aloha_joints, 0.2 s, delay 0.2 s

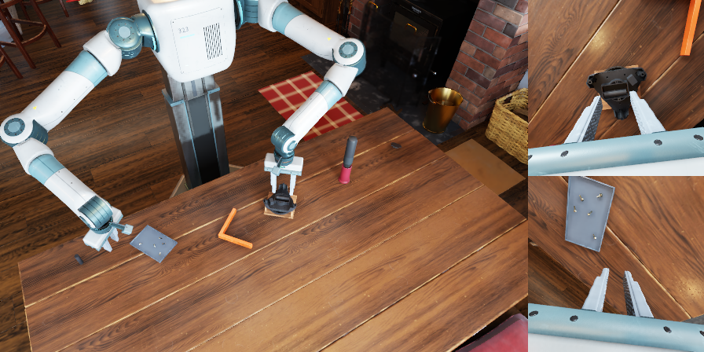R joints 46 67 -66 93 -105 90 -15, 460 -537 106, -27 -7 -96, 61 -78 -12, 28. L joints 85 22 -119 100 79 -61 42, 552 84 104, 0 0 -100, -65 -76 0, 54. Torso joints 826. Base. Camera 1318 -409 1220, -58 31 -75, 49 87 -2
[1.489, 0.377, -2.069, 1.744, 1.384, -1.067, 0.726, 0.42, 0.808, 1.172, -1.144, 1.626, -1.826, 1.573, -0.255, 0.22, 0.826, 0.000, 0.000, 0.000]

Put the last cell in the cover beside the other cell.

[1.489, 0.377, -2.069, 1.744, 1.384, -1.067, 0.726, 0.42, 0.817, 1.152, -1.305, 1.641, -2.185, 1.684, -0.459, 0.22, 0.826, 0.000, 0.000, 0.000]
